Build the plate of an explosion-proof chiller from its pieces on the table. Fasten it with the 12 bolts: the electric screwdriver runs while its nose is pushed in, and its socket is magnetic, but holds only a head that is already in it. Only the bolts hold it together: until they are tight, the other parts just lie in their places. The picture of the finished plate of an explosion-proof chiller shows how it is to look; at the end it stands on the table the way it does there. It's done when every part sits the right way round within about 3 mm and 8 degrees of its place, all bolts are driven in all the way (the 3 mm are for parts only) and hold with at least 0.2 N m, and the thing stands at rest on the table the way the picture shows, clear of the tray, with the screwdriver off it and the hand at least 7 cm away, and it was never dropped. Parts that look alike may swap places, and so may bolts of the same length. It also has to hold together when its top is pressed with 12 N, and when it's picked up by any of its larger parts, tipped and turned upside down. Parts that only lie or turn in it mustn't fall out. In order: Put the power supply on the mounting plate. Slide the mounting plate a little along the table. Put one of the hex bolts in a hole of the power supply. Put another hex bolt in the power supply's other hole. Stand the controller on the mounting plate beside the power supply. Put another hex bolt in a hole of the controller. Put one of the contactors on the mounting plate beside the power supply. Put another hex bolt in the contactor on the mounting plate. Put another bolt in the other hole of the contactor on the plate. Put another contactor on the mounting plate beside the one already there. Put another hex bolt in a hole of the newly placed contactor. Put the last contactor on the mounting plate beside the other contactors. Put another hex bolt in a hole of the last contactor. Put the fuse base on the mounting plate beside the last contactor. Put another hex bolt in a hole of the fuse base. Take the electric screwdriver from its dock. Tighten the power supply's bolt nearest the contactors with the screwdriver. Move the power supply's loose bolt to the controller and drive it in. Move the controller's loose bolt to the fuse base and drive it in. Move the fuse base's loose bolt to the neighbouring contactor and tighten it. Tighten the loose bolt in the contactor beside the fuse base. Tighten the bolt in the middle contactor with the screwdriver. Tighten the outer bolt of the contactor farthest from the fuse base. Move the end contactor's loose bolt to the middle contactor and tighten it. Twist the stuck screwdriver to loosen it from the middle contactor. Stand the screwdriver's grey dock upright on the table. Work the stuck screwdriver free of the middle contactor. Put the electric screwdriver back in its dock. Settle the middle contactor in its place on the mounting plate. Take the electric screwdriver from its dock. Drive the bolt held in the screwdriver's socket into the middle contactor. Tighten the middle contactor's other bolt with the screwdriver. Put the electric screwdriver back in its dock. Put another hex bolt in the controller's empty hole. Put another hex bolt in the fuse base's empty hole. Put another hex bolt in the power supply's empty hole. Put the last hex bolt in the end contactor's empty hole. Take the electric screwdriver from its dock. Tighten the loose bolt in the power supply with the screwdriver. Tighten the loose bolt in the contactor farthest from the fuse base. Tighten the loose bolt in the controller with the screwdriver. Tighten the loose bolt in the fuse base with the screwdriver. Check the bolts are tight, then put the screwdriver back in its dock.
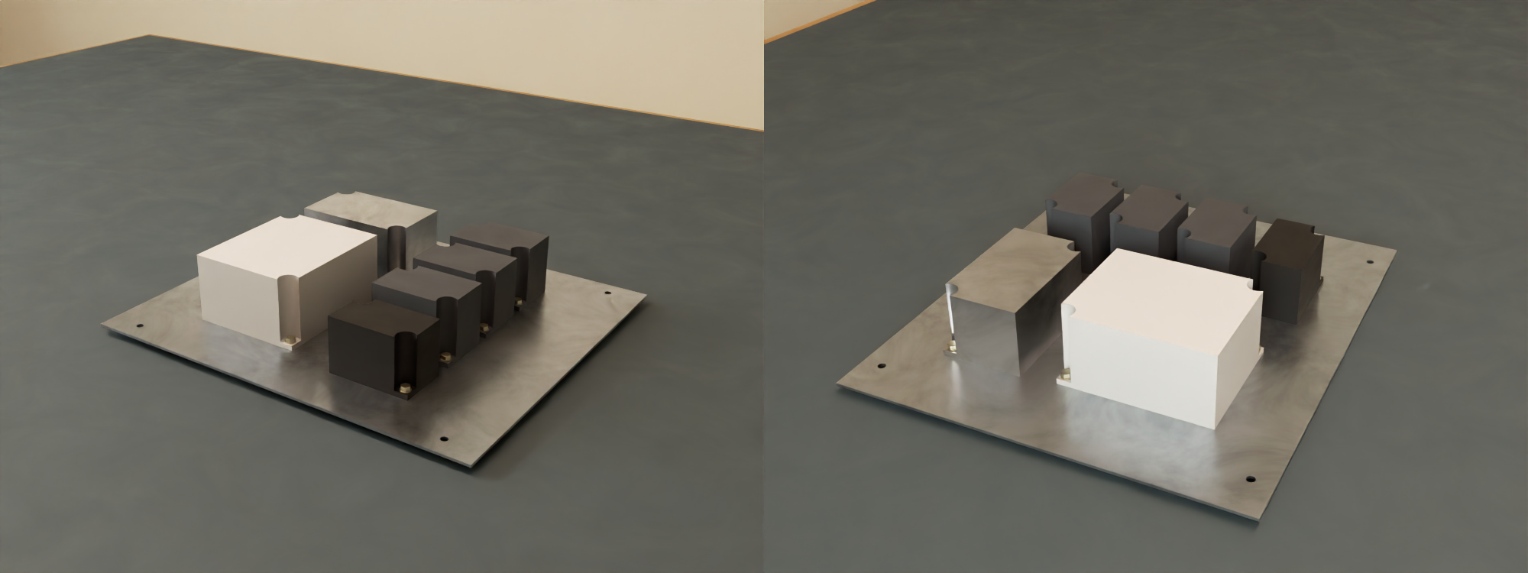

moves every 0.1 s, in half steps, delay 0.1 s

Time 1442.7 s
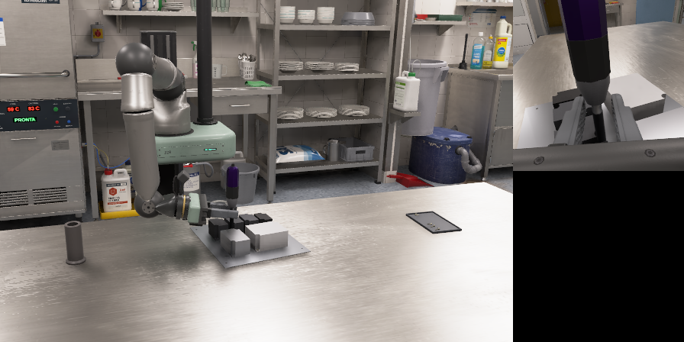C517 R488633579598516513514497401028e424534586

hold
hold
hold
hold
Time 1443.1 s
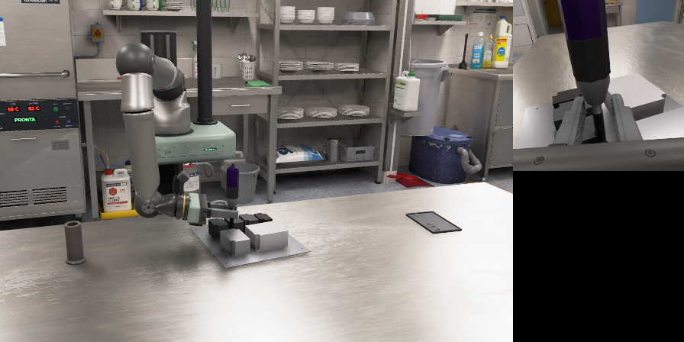C517 R488633579598516513514497401028e424534586

hold
hold
hold
hold
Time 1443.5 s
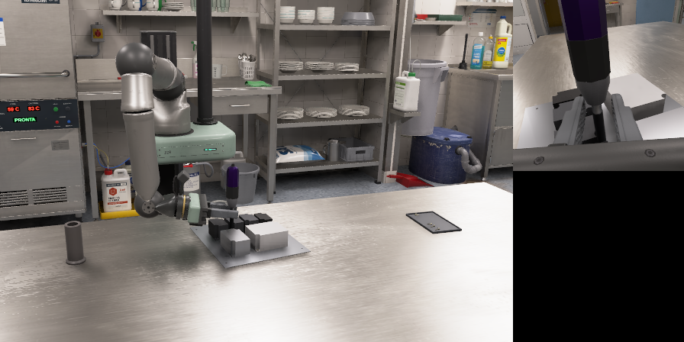C517 R488633579598516513514497401028e424534586

hold
hold
hold
hold
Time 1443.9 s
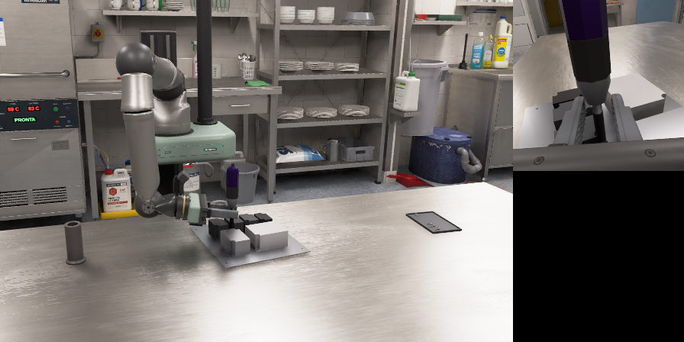C517 R488633579598516513514497401028e424534586

hold
hold
hold
hold
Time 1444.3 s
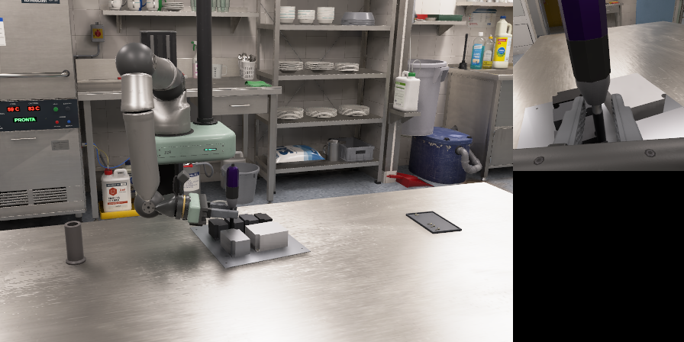C517 R488633579598516513514497401028e424534586

hold
hold
hold
hold
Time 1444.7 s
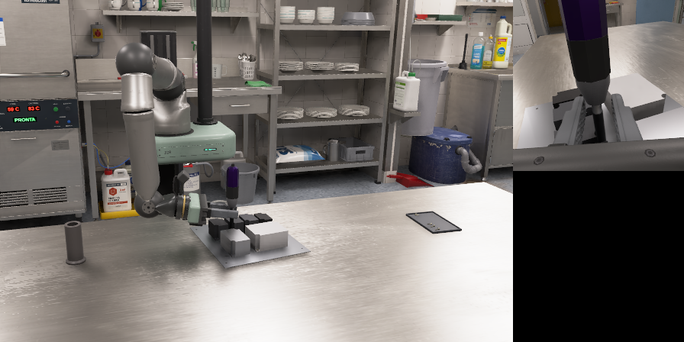C517 R488633579598516513514497401028e424534586

hold
hold
hold
hold
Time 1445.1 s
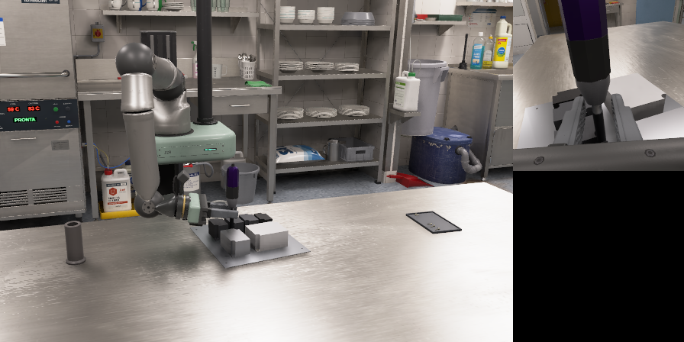C517 R488633579598516513514497401028e424534586

hold
hold
hold
hold
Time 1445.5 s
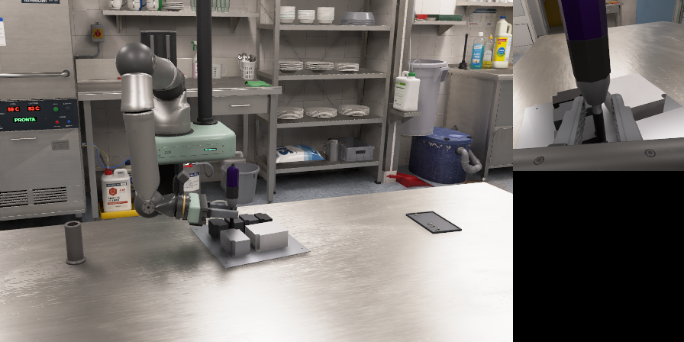C517 R488633579598516513514497401028e424534586

hold
hold
hold
hold
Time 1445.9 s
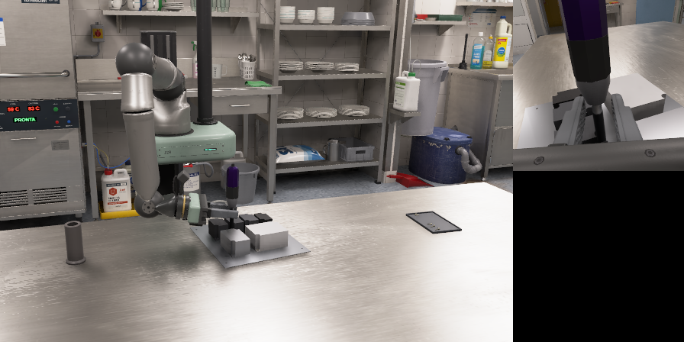C517 R488633579598516513514497401028e424534586

hold
hold
hold
hold
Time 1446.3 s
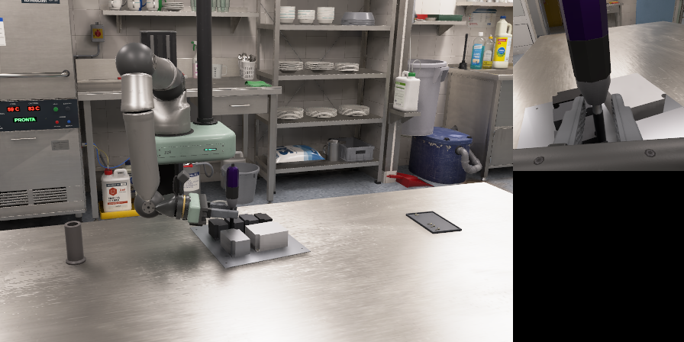C517 R488633579598516513514497401028e424534586

hold
hold
hold
hold
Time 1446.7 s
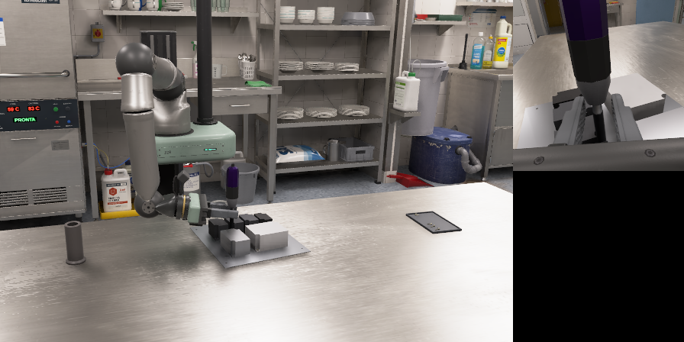C517 R488633579598516513514497401028e424534586

hold
hold
hold
hold
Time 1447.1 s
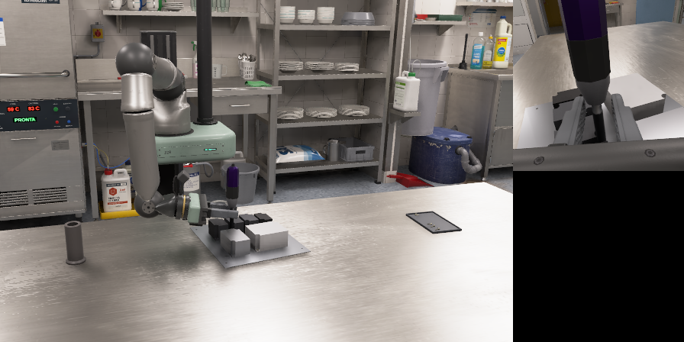C517 R488633579598516513514497401028e424534586

hold
hold
hold
hold
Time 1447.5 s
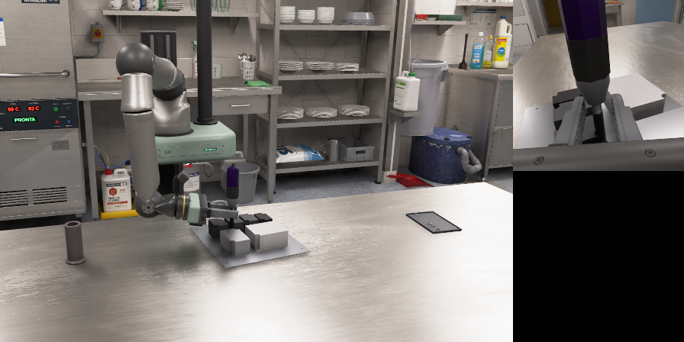C517 R488633579598516513514497401028e424534586

hold
hold
hold
hold
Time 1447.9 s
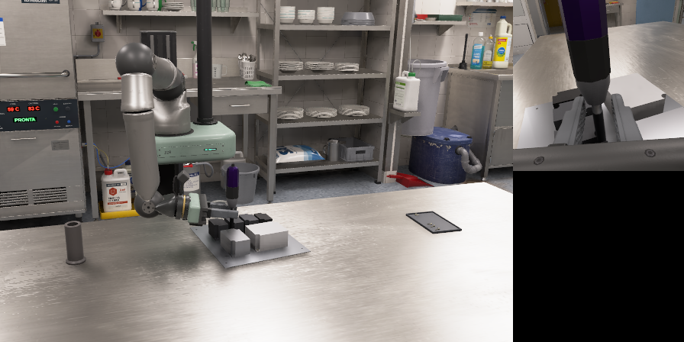C517 R488633579598516513514497401028e424534586

hold
hold
hold
hold
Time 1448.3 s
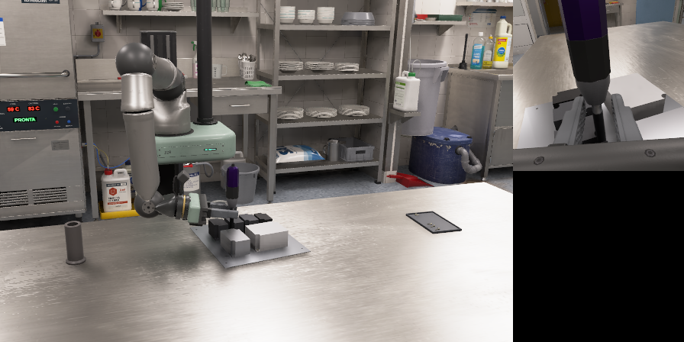C517 R488633579598516513514497401028e424534586

hold
hold
hold
hold
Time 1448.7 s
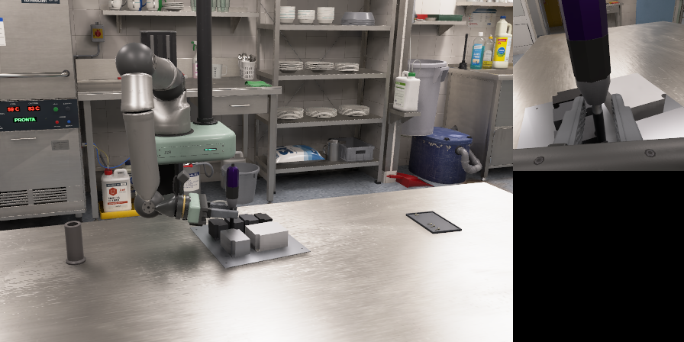C517 R488633579598516513514497401028e424534586

hold
hold
hold
hold
